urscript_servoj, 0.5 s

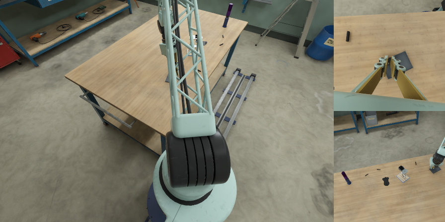R joints 52 60 87 -16 50 -26, 457 -669 36, -33 9 -94, 24 97 0, 11. Torso joints 166. Base. Camera 19 149 825, 31 -49 -81, -84 -54 0
servoj([0.9134, 1.0448, 1.5138, -0.2767, 0.8804, -0.4587])
rq_move(239)
set_torso([0.166])
set_base([0.000, 0.000, 0.0000])

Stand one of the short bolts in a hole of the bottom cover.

servoj([0.9123, 1.0533, 1.5132, -0.2781, 0.8719, -0.4559])
